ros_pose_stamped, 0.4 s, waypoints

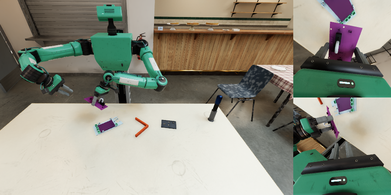R 579 -204 1057, -42 43 -80, 39 -71 -59, 22. L 534 -60 947, 23 -46 -86, 90 -23 37, 85. Base. Camera 1297 273 1510, -83 2 -56, 1 100 1
right_pose: {position: {x: 0.5792, y: -0.2037, z: 1.0567}, orientation: {x: -0.911, y: -0.262, z: 0.150, w: 0.280}}
right_gripper: {position: 0.0220}
left_pose: {position: {x: 0.5342, y: -0.0602, z: 0.9475}, orientation: {x: 0.784, y: 0.560, z: -0.041, w: 0.264}}
left_gripper: {position: 0.0845}
base: {forward: 0.0000, left: 0.0000, turn_left: 0.000}

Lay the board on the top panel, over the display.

right_pose: {position: {x: 0.6010, y: -0.2753, z: 1.0388}, orientation: {x: -0.958, y: -0.274, z: 0.040, w: 0.076}}
left_pose: {position: {x: 0.5554, y: -0.0379, z: 0.8914}, orientation: {x: 0.665, y: 0.733, z: -0.052, w: 0.134}}
left_gripper: {position: 0.0748}
base: {forward: -0.0001, left: 0.0002, turn_left: 0.000}
